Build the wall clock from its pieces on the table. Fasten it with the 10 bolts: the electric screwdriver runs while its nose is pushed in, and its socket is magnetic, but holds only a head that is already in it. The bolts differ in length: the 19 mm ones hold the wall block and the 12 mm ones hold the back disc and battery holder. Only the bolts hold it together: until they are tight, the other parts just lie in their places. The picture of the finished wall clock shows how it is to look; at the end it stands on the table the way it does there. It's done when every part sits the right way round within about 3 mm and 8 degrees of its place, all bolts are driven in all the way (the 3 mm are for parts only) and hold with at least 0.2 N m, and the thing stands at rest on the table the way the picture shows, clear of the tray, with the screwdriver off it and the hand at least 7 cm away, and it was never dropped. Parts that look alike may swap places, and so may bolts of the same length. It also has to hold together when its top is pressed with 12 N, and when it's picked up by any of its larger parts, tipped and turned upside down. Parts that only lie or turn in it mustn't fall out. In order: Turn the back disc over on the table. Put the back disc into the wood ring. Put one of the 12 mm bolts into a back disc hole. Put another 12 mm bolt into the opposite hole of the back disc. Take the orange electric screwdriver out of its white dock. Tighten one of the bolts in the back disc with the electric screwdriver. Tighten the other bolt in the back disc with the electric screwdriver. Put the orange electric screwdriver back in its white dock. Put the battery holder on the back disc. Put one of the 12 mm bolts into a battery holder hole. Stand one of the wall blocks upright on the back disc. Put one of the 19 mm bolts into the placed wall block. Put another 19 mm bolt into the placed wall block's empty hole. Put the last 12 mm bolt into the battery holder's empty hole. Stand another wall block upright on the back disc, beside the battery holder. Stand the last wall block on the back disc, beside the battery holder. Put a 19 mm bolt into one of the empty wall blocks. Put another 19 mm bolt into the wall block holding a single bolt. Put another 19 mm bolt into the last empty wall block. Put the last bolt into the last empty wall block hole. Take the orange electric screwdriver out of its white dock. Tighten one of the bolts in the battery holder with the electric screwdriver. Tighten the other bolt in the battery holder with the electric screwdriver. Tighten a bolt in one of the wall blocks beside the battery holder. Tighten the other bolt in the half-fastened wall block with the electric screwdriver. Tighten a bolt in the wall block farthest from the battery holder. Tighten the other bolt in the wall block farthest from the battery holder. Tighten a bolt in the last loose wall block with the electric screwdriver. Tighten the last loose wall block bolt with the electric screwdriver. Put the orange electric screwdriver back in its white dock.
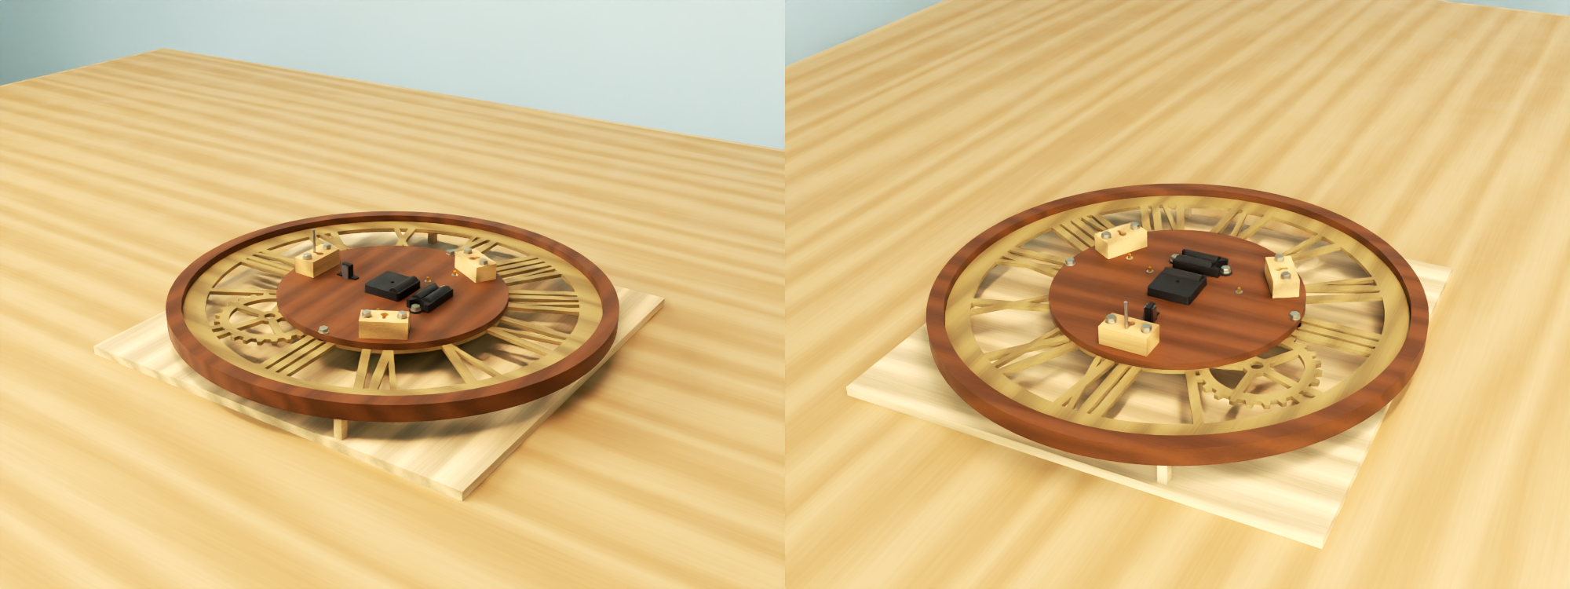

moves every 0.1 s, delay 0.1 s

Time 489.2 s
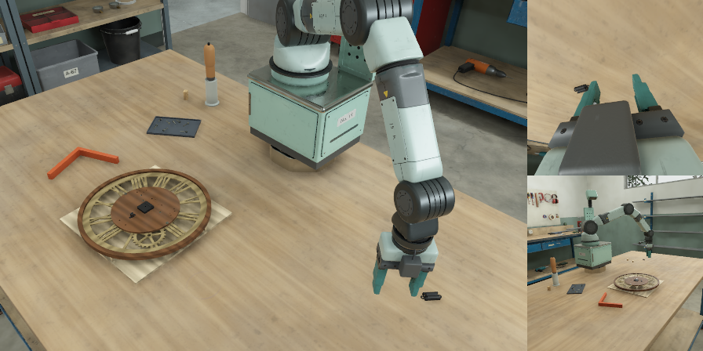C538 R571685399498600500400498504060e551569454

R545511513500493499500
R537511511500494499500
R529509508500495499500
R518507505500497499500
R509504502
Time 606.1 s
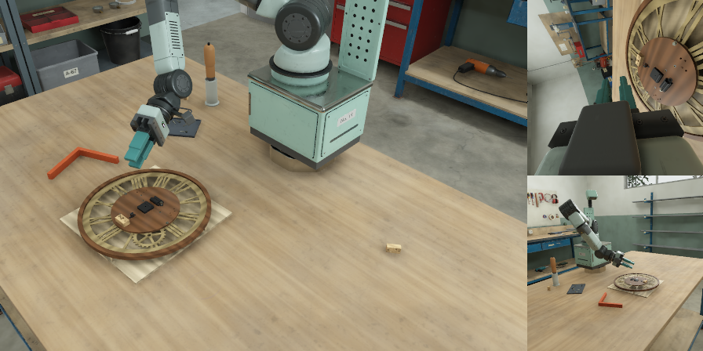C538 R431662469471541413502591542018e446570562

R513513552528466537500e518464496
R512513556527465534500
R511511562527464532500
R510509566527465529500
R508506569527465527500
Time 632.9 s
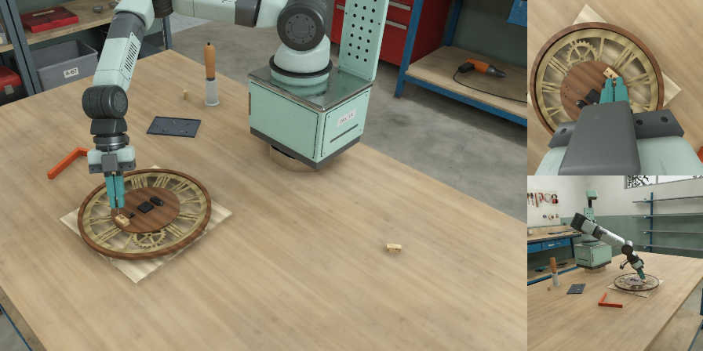C538 R423681453507590456401500484006e438589547

hold
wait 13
R500502500
R500503500
R500504500
R500505500
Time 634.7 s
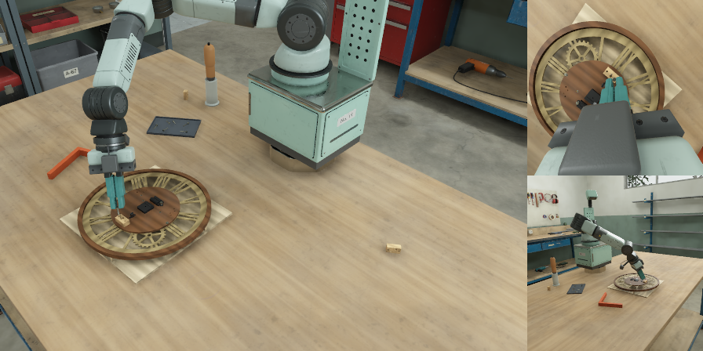C538 R423682453507590456401500484006e438590547

R500505500
R500504500
hold
R500501500
hold
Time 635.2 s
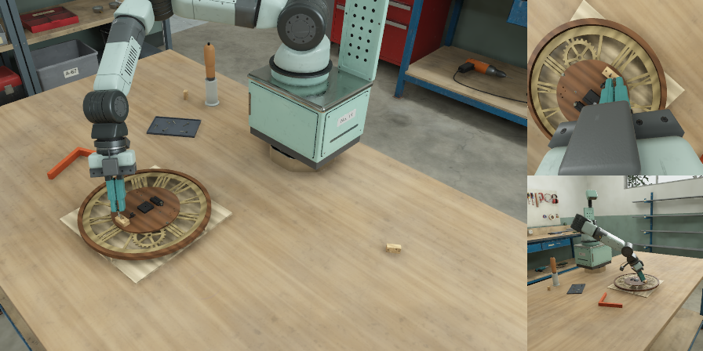C538 R423684453507590456401500484006e438591547

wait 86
R500501500
R500503500
R499504500
R499504500
R500504500
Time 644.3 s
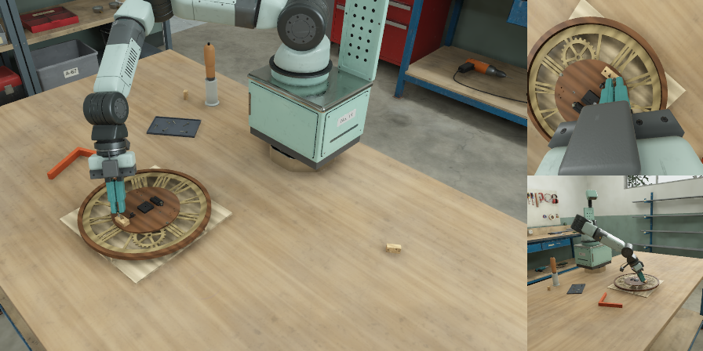C538 R422685453507590456401500484006e438592546

R500503500500500500514
R500501500500500500504
hold
hold
hold
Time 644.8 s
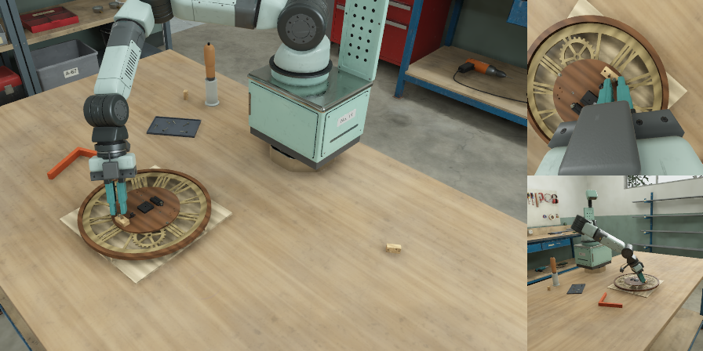C538 R422686453507590456401500484010e438593546

hold
hold
hold
hold
hold
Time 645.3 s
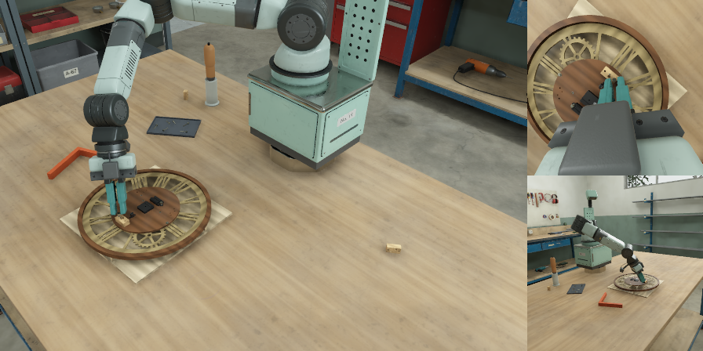C538 R422686453507590456401500484010e438592546

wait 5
R500499500
R500498500
R500493502501500500500
R501489505502499500500e502493505
R503487514505497500500
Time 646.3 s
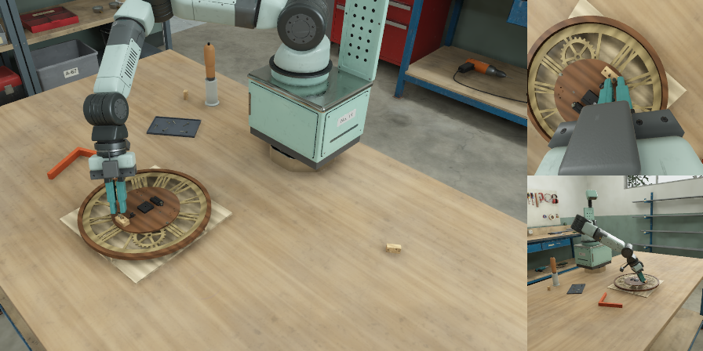C538 R422685453507590457401500484010e438591546

R505487525509494500508
R506490535513492500500
R508495540515492500500
R507497544516492500500e505483506
R507499545516491500500
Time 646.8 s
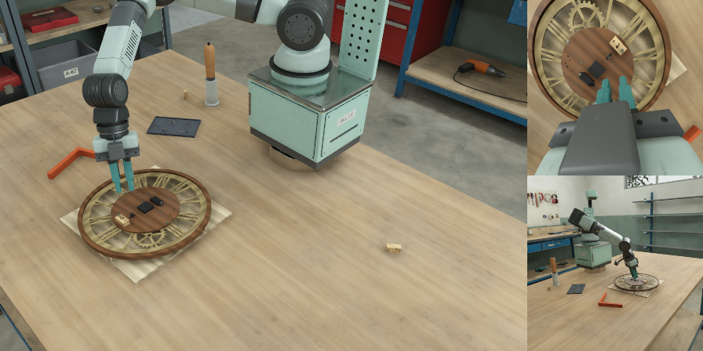C538 R425679468510596474404503474018e440582550

R507500545516491501500
R507501546517491502500
R506501546517491502500e505484499
R505501546517492503500
R504501546517492503500
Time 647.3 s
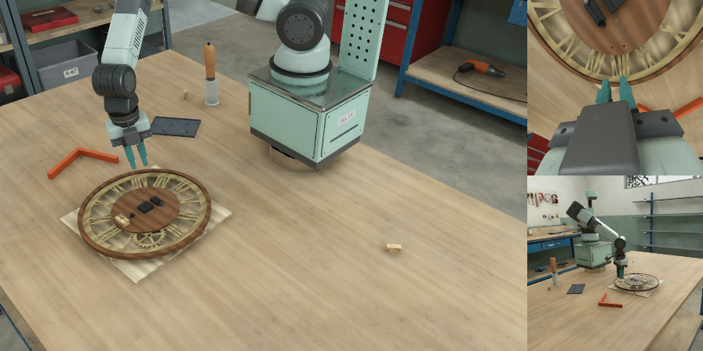C538 R428679492508600506409510460018e443572552

R504501545516492504500e504487497
R504502544516492505500
R504502545517493505500
R504503545516493506500e502493494
R504504546516493506500
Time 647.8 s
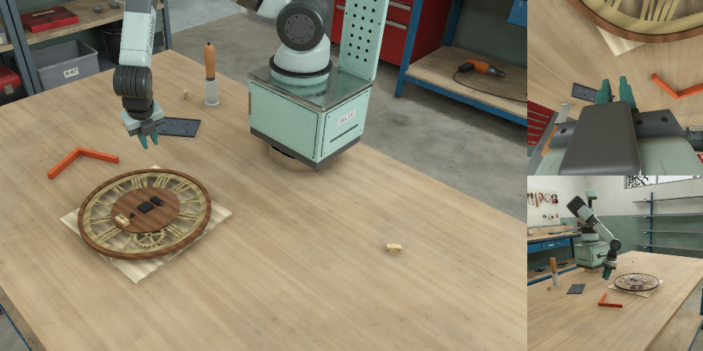C538 R429680518496593536414516451018e446565550

R504503546516493507500
R503503544515493508500e498502496
R504504545515493508500
R504505545515494509500
R504505545514494510500e493517501
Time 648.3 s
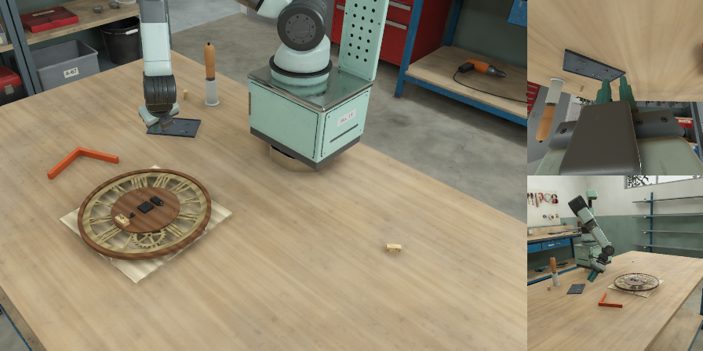C538 R431682543478578559419519445018e445565548

R504507545514494510500
R504511539512495509500
R504513531509495508500
R503510521506497505500
R501505510503499503500
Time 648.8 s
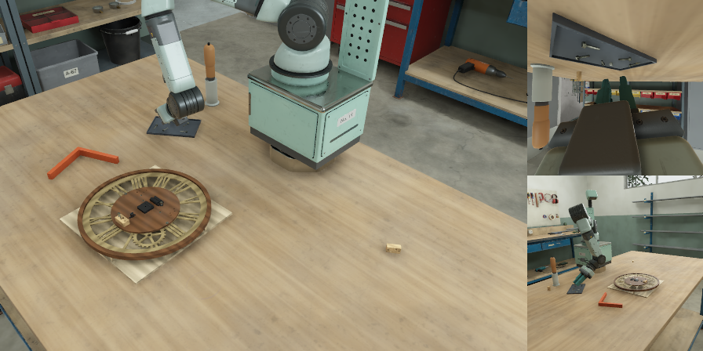C538 R432687565459557571422517440018e441577549

R500502504
R500501501501500500500
hold
hold
R500500500
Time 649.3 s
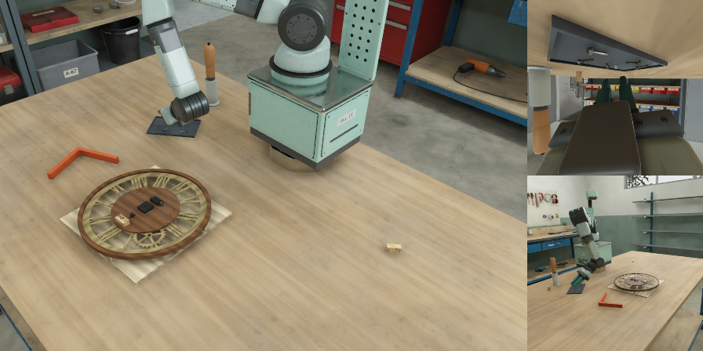C538 R432688568457554572422518440018e440580548

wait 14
R500500500500500500492
hold
R499502500e500503504
R499504500
R499506500
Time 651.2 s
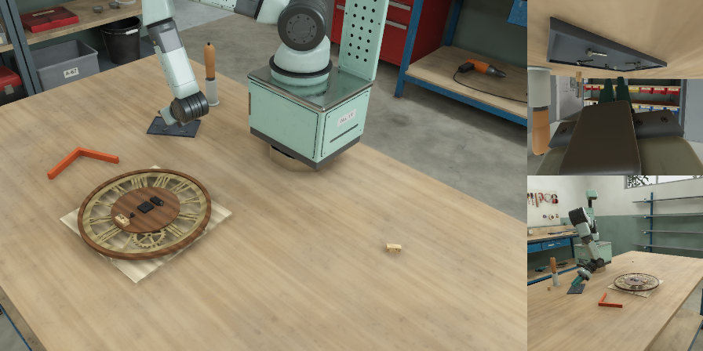C538 R432689568457554572422518440010e440581549

R498507500
R498508501
R499507501
R500506500
R500505499
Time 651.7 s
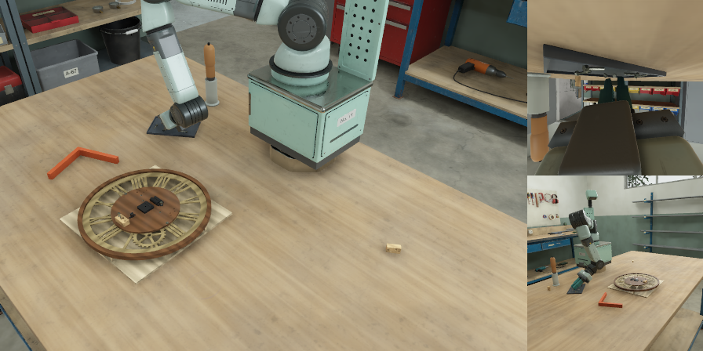C538 R431693568457554572422518440010e439584549

R499503499
hold
hold
hold
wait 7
R500502500
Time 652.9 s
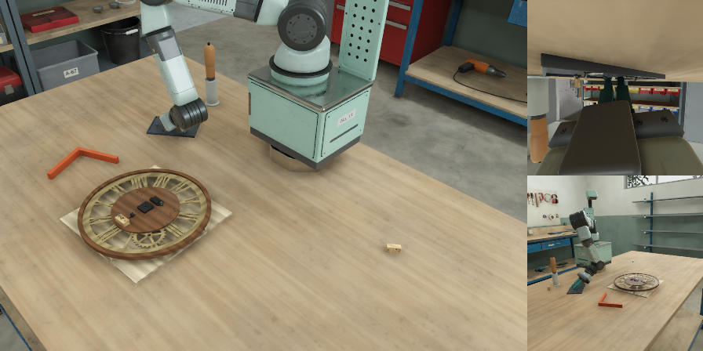C538 R431693568457553573422518440010e439586548

hold
hold
hold
hold
hold
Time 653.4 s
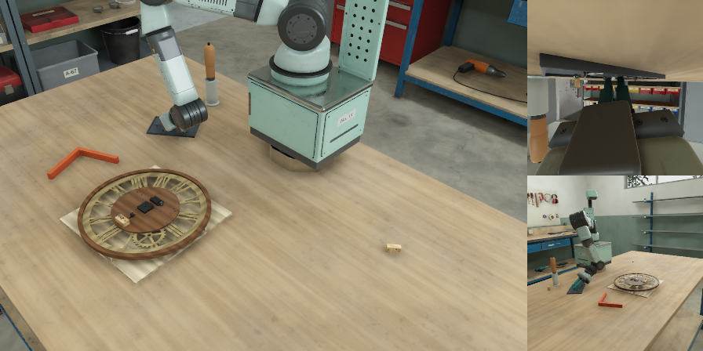C538 R431693568457553573422518440010e439586548

hold
hold
hold
hold
hold
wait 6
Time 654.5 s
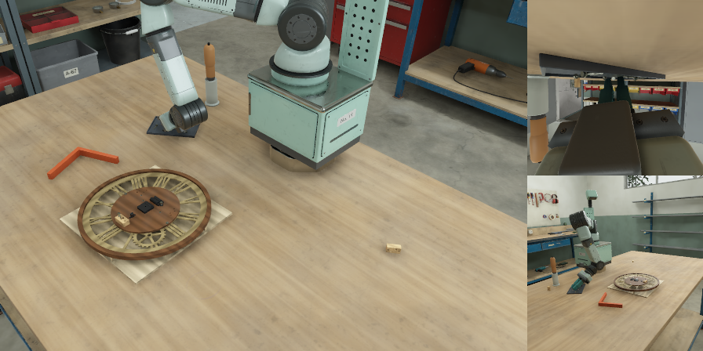C538 R431693568456553573422518440010e439586548

hold
hold
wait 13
R501502499499500500490
hold
hold
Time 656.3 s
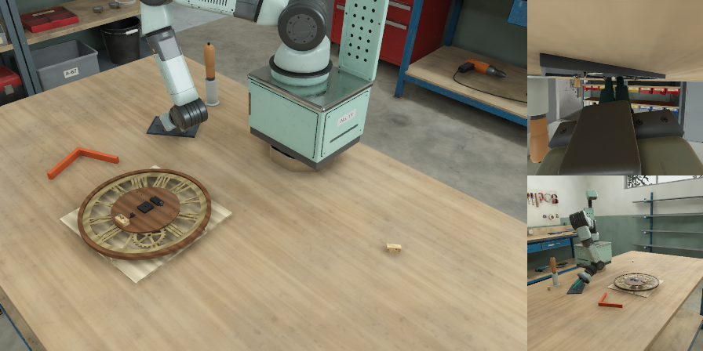C538 R431693568456553573422518440006e439586548

hold
hold
R501501500
R501499499
R500495498499501499500
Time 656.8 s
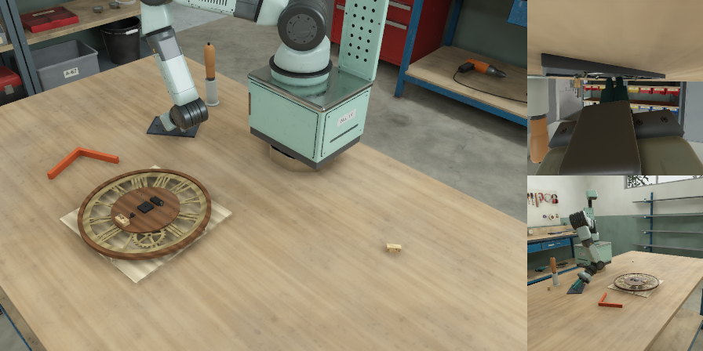C538 R431693568456553572422518440006e439586548

R500489495498503499500
R500485488496506497500
R501485482495509495500e506477500
R501487477493513495500
R502490474492515495500
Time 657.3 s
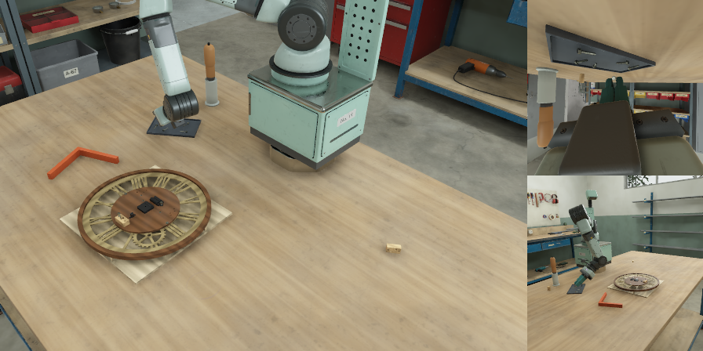C538 R432687562468560573417518448006e441577548

R501493472491515495500
R501495470491515495500e503492503
R502495470490515496500
R502495470490515497500
R502495470490515497500
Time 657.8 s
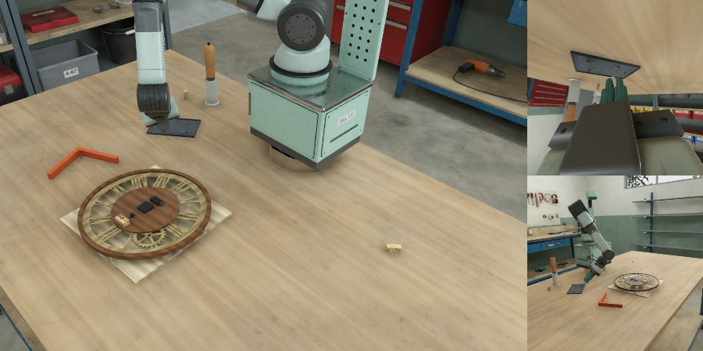C538 R433683545493574567406519470006e443571549

R503496470490515498500
R502496470489515499500
R501496470489516500500e501502508
R501497470490515500500
R501497470490515501500
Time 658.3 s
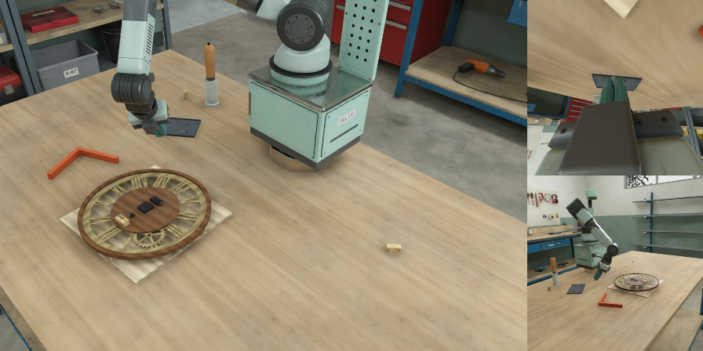C538 R435681529513586550402518495006e444569551

R500496470490515502500
R500496470490515502500
R500497469490515503500
R499498469490516503500e500502505
R499498470490516504500
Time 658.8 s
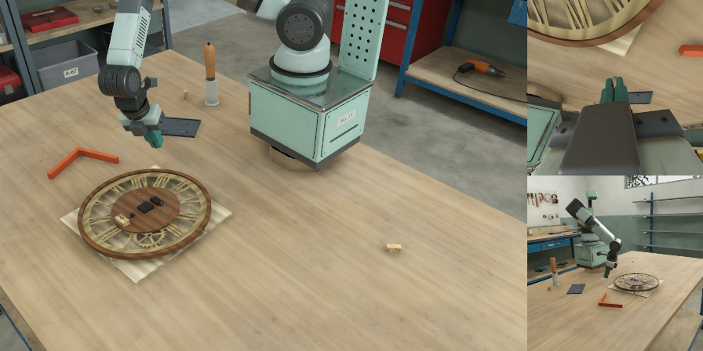C538 R435679512521594528403515520006e444569552

R499498470491515505500
R498497469491515505500
R498497470491515505500e501498500
R497497471492515506500
R497497471492515507500
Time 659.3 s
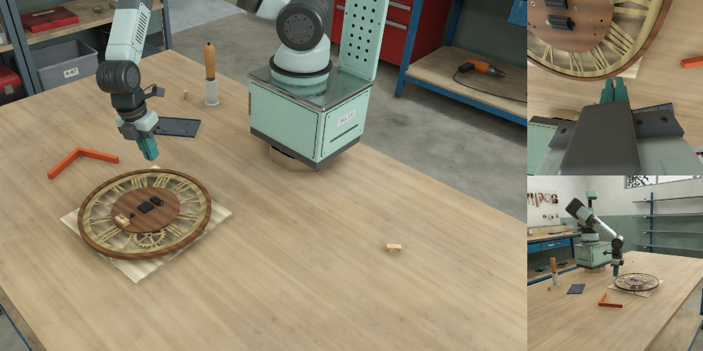C538 R435678495517598506412513545006e444569552

R498497471493516507500
R498498471493516507500e502492488
R497498472494515508500
R497498471494515509500
R497497472495516509500e504486474
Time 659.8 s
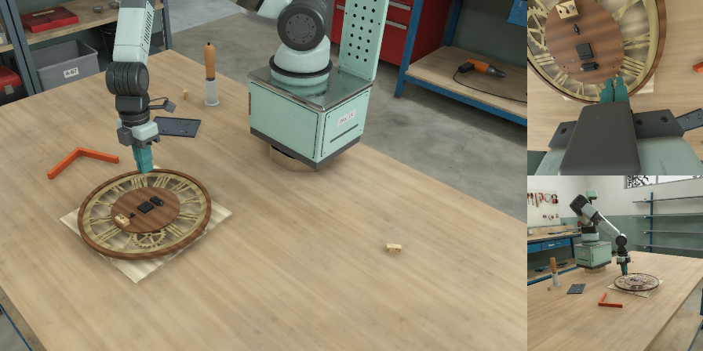C538 R433676479503600491427508568006e445564545

R497497473495516508500
R497498473495516509500
R496499474496516509500
R496498474497516509500
R496498475498516509500
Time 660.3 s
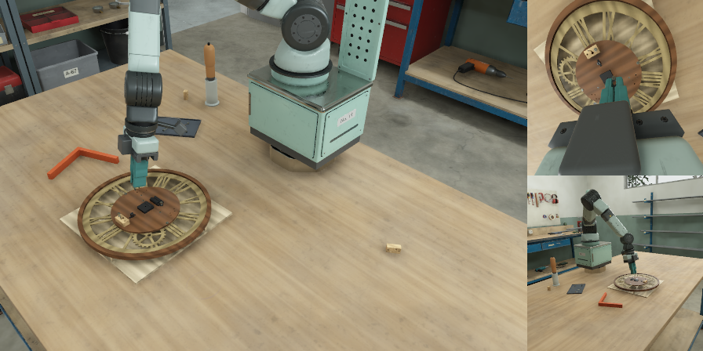C538 R432675465483597484449505586006e449556528

R496499474498516510500e504503469
R495501475498516510500
R496504476499515509500
R496507478499514509500
R497511485500511507500
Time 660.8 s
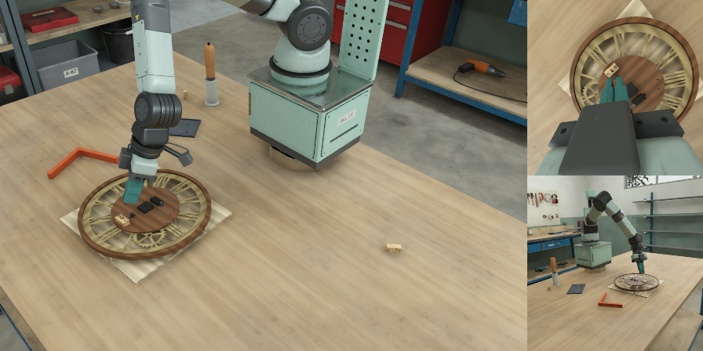C538 R430676451462592490475501597006e452558511

R499513491500507504500
R500511495
R500506498
R500502500500500500500
hold
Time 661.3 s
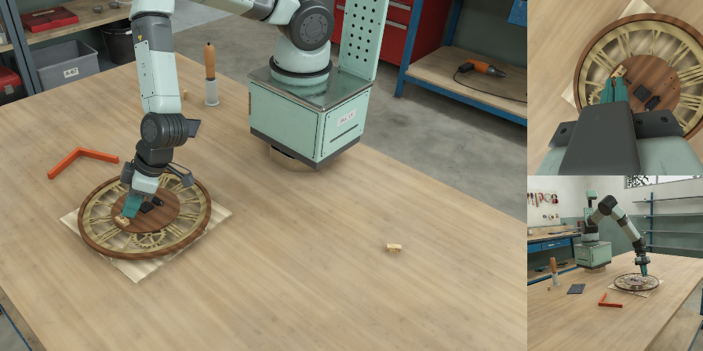C538 R429681447456590493484500599006e452565503

R500500500
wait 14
R500501500
R500503500
R500504500
R499505499
R499505499
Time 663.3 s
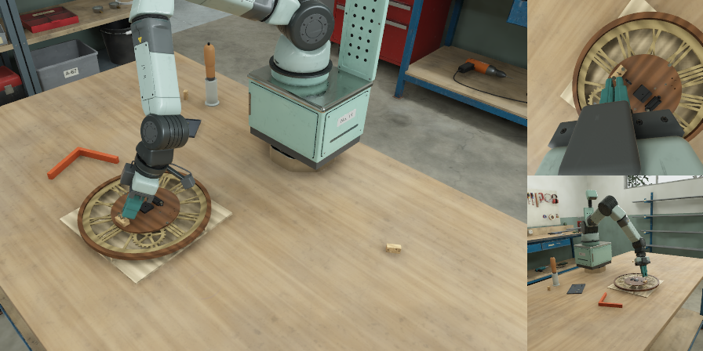C538 R429682447456590493484500599006e452566502

R500504500
R500503501
R500503501
hold
hold
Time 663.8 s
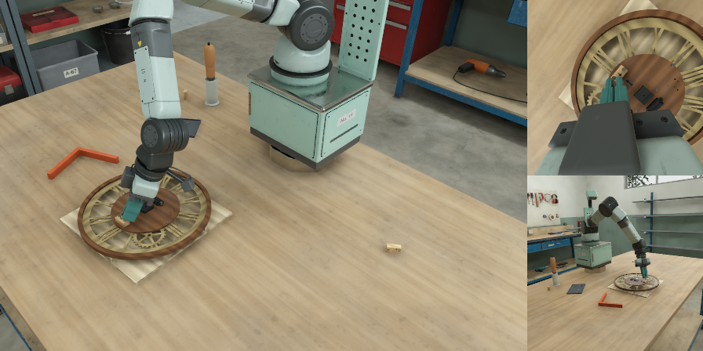C538 R429684447456590493484500599006e451567502

hold
hold
hold
hold
hold
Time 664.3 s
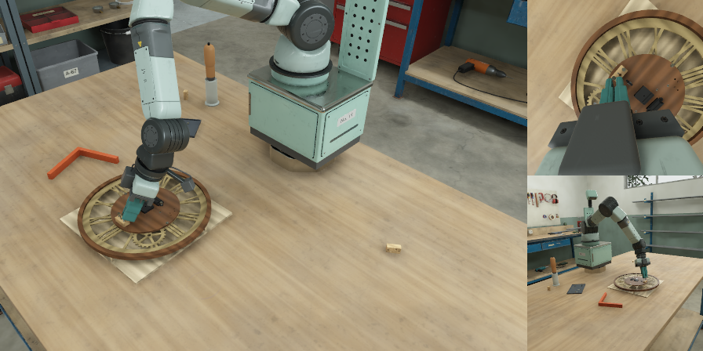C538 R429684447456590493484500599006e451567502

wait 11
R500501501
R500500501
R501499501
hold
R500501500
R500502500
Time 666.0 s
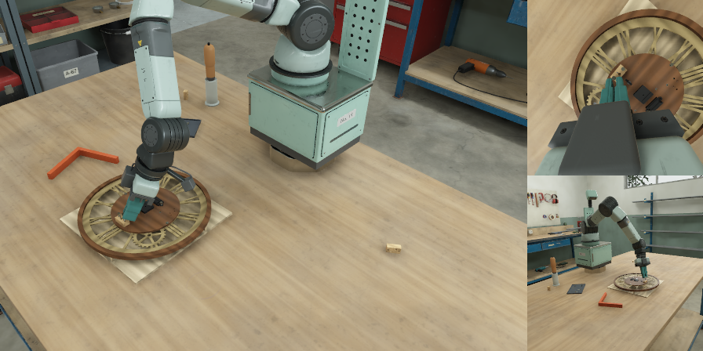C538 R429684447457590493484500599006e451567502

R500502500
R500503500500500500500
hold
hold
hold
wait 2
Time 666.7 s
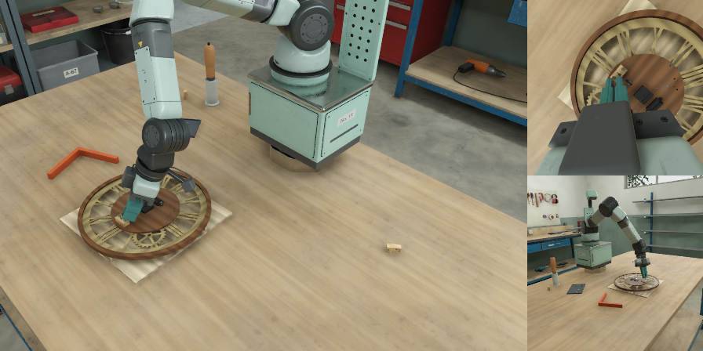C538 R429684447456589493484500599006e451567502

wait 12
R500502500
R500501501
R500500501500500500500
R501500501
R501501500
R500502500
hold
